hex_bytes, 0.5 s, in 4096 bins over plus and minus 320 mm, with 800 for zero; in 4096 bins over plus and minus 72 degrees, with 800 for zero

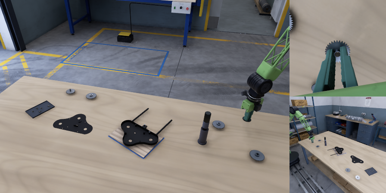R 574 862 974, 0 100 0, 86 1 51, 12. Base. Camera 923, 0 59 81, 100 0 0

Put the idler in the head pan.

8008017E8800800800FFF8067F8800
